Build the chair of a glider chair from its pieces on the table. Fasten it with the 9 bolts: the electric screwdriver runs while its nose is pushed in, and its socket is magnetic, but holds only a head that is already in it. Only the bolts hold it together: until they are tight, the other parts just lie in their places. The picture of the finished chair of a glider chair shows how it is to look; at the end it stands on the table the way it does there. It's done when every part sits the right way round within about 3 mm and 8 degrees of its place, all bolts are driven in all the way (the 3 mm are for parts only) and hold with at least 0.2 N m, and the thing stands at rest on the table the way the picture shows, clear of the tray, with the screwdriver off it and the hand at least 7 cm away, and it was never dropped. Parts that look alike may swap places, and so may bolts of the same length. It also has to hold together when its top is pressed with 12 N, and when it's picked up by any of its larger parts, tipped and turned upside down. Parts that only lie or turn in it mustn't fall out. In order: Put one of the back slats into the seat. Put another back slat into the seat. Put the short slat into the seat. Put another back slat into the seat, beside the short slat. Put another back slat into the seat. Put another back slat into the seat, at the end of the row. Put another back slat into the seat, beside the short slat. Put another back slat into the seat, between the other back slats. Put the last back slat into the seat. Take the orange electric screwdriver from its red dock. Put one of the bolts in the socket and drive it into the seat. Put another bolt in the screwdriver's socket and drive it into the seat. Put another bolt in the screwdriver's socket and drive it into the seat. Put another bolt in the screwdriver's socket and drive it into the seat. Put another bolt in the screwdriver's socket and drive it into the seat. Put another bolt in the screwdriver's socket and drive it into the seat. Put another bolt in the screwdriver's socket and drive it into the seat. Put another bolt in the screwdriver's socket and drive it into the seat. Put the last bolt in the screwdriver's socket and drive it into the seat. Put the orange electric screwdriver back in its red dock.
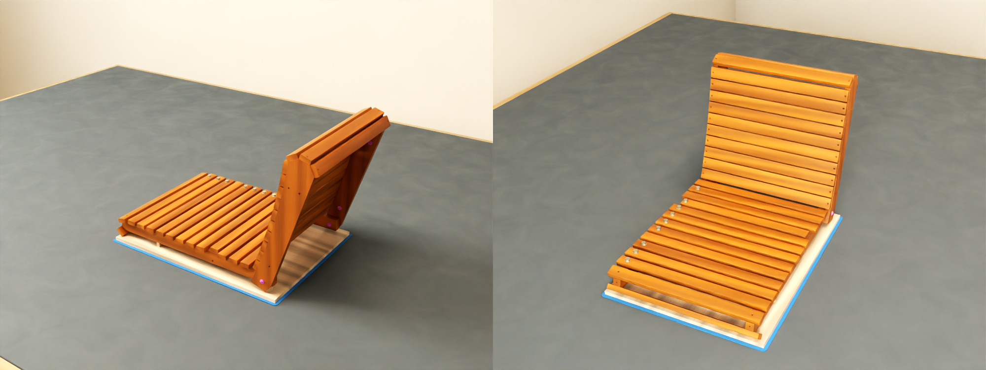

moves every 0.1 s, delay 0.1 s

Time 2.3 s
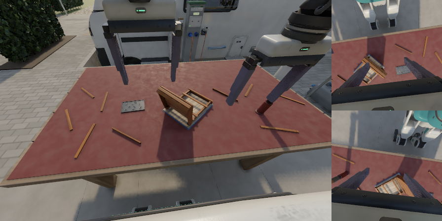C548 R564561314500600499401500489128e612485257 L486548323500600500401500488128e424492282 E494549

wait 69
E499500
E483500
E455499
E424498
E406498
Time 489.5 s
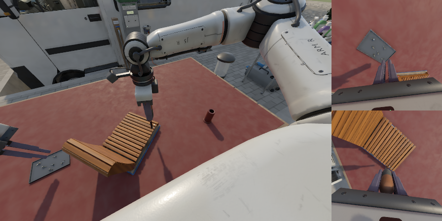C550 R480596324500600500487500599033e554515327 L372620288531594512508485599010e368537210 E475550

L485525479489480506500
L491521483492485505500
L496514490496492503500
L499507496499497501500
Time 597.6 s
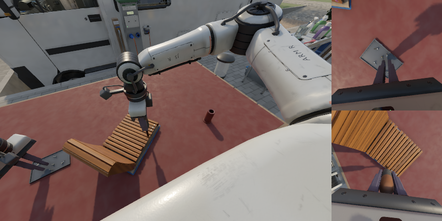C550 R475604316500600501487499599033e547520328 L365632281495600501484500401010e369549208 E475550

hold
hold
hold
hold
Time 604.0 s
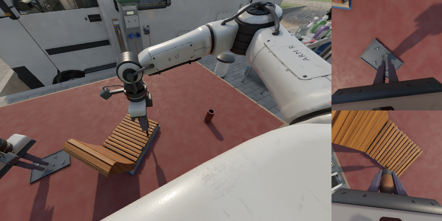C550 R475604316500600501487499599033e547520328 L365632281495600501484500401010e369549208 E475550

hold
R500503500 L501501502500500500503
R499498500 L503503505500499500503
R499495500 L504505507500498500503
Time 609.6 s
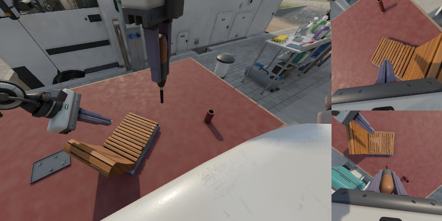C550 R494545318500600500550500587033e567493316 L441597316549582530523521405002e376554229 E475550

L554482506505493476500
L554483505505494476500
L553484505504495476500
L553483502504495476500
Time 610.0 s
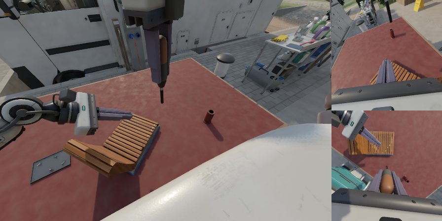C550 R495545318500600500551500586033e567493316 L468588320572554542541516410002e380567229 E475550

L553482498504496476500e514527501
L547483494503497478500
L539485492502498481500
L528488492502499486500
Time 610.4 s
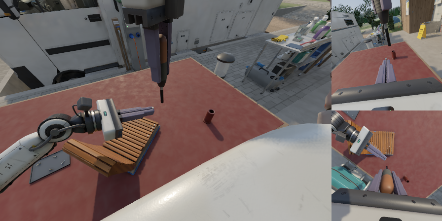C550 R495544318500600500550500586033e567493316 L487581319583529548549506413002e385574229 E475550

L517492494501500492500
L507496497500500496500
hold
hold
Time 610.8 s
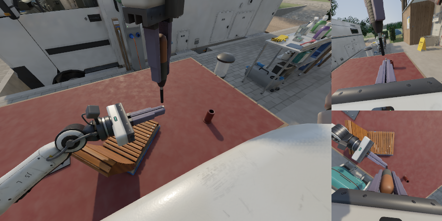C550 R495544318500600500550499586033e567493316 L496577317586516549550499413002e388580228 E475550

L500500500
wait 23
R501501498
R502503497
R502505496
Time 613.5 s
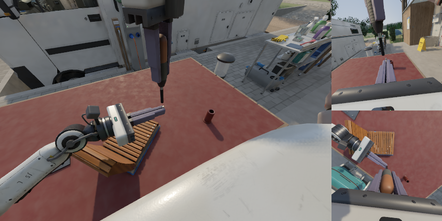C550 R495545318500600500550499586033e567493316 L496577317586516549550499413002e388580228 E475550

R502505496
R501505497
R501504499
R500502500
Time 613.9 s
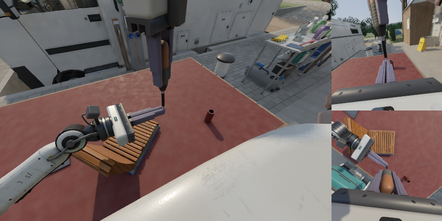C550 R495547316500600501550499586033e568494317 L496577317586516549550499413002e388580228 E475550

R500501500
hold
hold
R500500500
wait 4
L500498500501500499500
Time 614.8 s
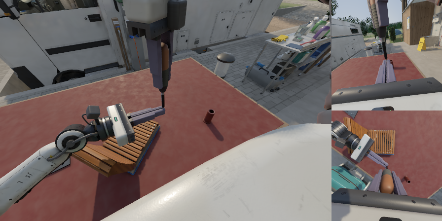C550 R495548316500600500550499586033e569495317 L496578317585516549550499413002e388580228 E475550

hold
hold
hold
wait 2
R501499500 L500499499
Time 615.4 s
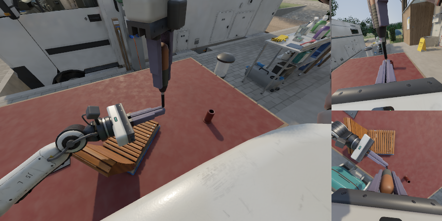C550 R495548316500600501550499586033e569494317 L496578317586516549550500413002e389580228 E475550

hold
R500500500500499500500
R500501500500493500500 L500500500
R500501500500486500500
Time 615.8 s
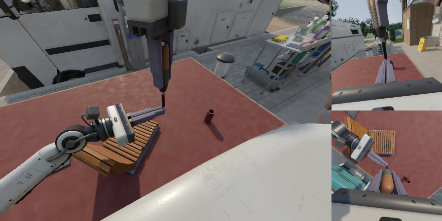C550 R496548316500600500549500587033e569495317 L496577316586515549550500413002e388580228 E475550

R500501501500483500500e500502502
R500501501500482500500
R500500500500482500500
R500500500501483500500
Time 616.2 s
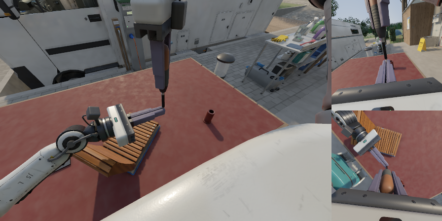C550 R496549317500600500525500597033e569496318 L496578317585515550550500414002e389581228 E475550

R500500500501483500500
R500500500500483500500
R500500500500483500500
R500499500500482500500
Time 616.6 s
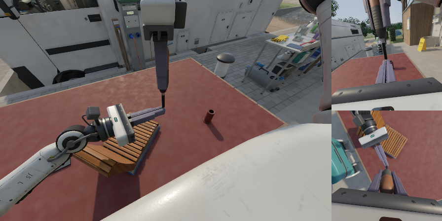C550 R496549317500600500496500600033e568499319 L496578317586515550550500413002e389581228 E475550

R500499500501482500500
R500499500501483500500e500501500
R500499500500483500500
R500499499500483500500
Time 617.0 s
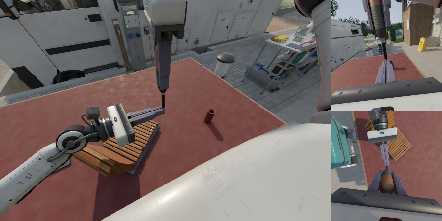C550 R496548317500600500469500595033e568500320 L496577317586515550550500414002e389581228 E475550

R499499499501483500500
R499500500501482500500
R500500500500482500500
R500499500500483501500
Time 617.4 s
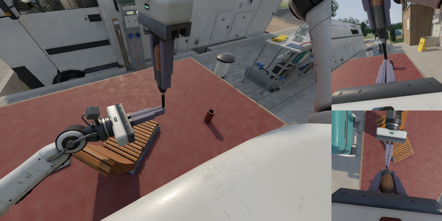C550 R495549317500600500445500584033e567502321 L496577317586515550550500413002e389581228 E475550

R500499500500483501500e501501500
R500499500500485500500e502495498
R499499500500495500500e503491495
R500499500500504500500
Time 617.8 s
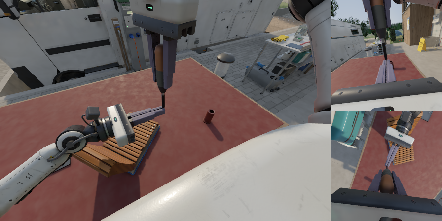C550 R495549317500600500430500572033e567502321 L496578316586515550550500413002e389581228 E475550

R500499500500505501500
R500498500
hold
R499498500501500500500
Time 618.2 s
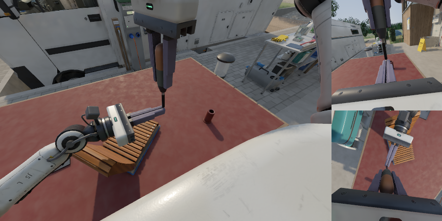C550 R496548317499600500434500575033e568500320 L496577316586515550550500413002e388580228 E475550

hold
R500499500
hold
R500499500
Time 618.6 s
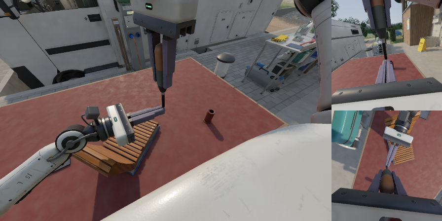C550 R496548317500600500434500575033e568499320 L496577317586515550550500413002e389581228 E475550

hold
hold
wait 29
L500501500500500501515
L500501500500500501508
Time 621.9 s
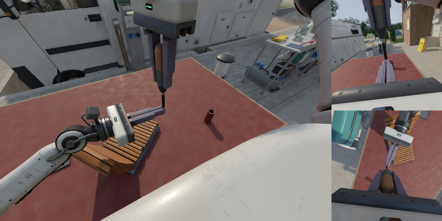C550 R495548317500600500434500575033e568499320 L496577317586515550550500414002e388580228 E475550

hold
hold
hold
hold
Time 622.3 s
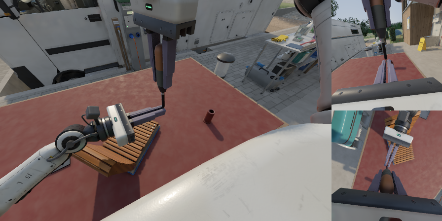C550 R495548317499600500434499575033e568499320 L496577316585516550550500413010e388580228 E475550

hold
R500498500 L499499499
R500497500 L495500499500500501500
R500494499 L488502500499500503500
R499494499500501500500 L480504501498500507500
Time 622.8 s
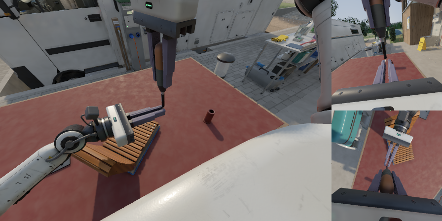C550 R495548317499600501434499575033e568499320 L495578316585516550550500413010e388580227 E475550

R496497499500502500500 L469509502497501513500
R492503499500504500500 L460514503496502517500
R488513498500507500500 L454517504495502520500
R486521497500509500500 L451517503495503522500
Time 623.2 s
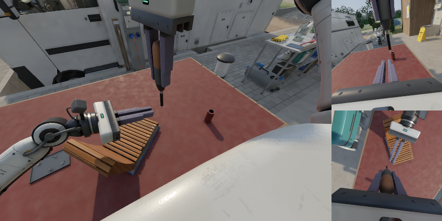C550 R494547316499600501436499577033e566499320 L482581317582533548549505413010e382572226 E475550

R486526498500509500500e490504504 L448518502495503522500
R487528498500510500500 L447519500494503522500
R487530497500510500500 L448521497493504522500
R487530497500510501500 L448521496493505522500
